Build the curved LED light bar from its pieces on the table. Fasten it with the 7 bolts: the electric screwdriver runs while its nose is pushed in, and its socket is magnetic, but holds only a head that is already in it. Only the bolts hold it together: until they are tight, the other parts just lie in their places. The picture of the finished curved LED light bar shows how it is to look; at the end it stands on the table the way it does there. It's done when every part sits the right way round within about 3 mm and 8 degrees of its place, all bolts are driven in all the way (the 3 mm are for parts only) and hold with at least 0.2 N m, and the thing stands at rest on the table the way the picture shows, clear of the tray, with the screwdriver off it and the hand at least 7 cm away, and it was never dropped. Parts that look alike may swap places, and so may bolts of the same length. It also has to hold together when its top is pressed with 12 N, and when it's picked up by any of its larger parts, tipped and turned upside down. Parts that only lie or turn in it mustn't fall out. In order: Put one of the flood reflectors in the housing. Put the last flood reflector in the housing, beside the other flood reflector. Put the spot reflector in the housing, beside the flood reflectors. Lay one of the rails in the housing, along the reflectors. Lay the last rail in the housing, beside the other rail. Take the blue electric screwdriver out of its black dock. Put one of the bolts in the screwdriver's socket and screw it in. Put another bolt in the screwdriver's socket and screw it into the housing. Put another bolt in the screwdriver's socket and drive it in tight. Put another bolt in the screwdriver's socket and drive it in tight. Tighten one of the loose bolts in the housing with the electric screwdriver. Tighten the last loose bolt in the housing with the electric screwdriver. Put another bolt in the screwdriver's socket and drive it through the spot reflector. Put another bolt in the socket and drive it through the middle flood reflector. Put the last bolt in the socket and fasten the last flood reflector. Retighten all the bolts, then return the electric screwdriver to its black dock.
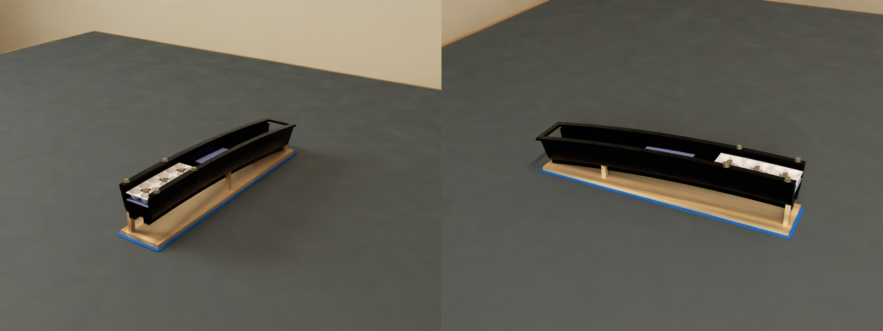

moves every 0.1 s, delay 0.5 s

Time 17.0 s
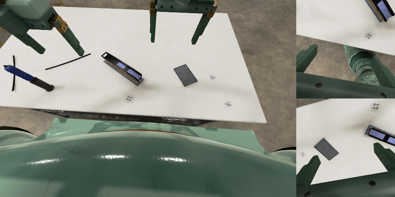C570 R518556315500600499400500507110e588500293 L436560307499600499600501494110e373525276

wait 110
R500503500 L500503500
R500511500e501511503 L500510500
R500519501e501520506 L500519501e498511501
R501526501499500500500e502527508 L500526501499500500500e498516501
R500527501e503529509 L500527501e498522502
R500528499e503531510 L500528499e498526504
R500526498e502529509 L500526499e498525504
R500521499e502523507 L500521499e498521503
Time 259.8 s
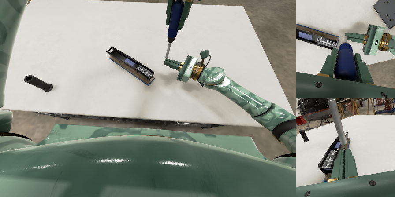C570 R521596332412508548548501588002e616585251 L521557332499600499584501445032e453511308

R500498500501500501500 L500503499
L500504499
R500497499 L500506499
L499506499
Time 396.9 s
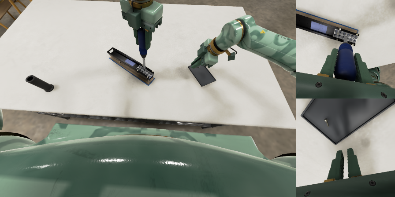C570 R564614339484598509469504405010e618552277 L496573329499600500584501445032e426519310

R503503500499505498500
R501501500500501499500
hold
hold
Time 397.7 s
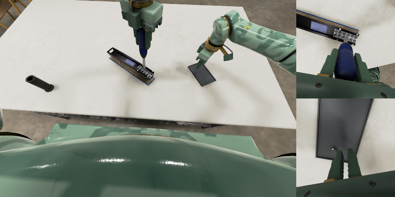C570 R570617340501600500433500426010e612552283 L496573329499600499584501445032e426519310

hold
hold
hold
hold
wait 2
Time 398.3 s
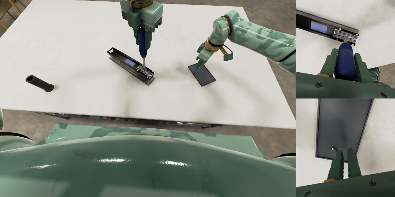C570 R570617340501600500433500426010e612552283 L496573329499600499584501445032e426519310

hold
hold
hold
hold
hold
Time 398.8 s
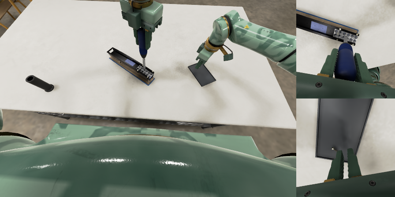C570 R570617340501600500433500426010e612552283 L496573329499600499584501445032e426519310

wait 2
L500499498
L500500497
L500501498
L499501499
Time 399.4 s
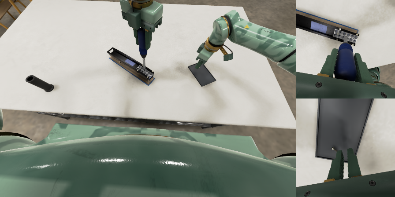C570 R570617340501600500433500426010e612552283 L496573329499600499584501445032e426519310

L500501499
L500501499
L500501499
hold
L499500499
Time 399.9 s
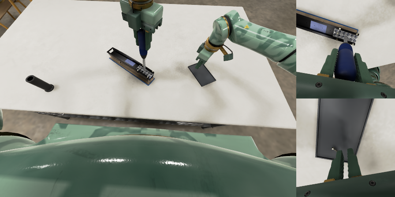C570 R570617340501600500433500426010e612552283 L496573329499600499584501445032e425519310

L500501499
L500501499
L500501499
L499502499
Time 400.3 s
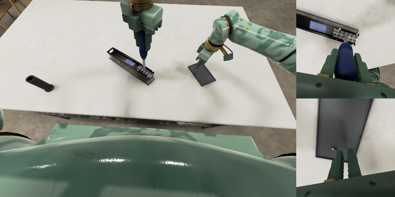C570 R570617340501600500433500426010e612552283 L496574328499600499584501445032e425520310

L499502499
L500502500
L500499499
hold
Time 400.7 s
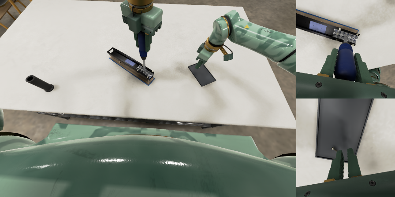C570 R570617340501600500433500426010e612552283 L496575328499600500584501445032e425520310

hold
hold
hold
hold
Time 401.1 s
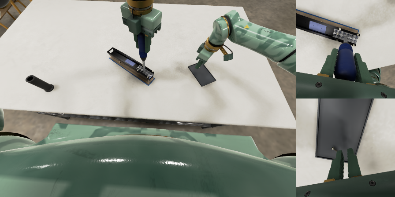C570 R570617340501600500433500426010e612552283 L496576329499600499584501445032e425521310

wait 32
L501501499
L501502499
L500502499
L499503499
hold
L500503500
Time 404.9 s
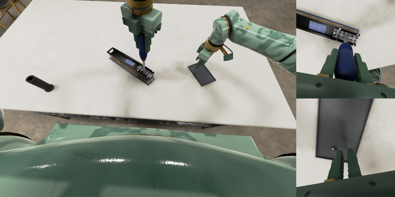C570 R570617340501600500433500426010e612552283 L496576328499600500584501445032e425521310

hold
hold
hold
hold
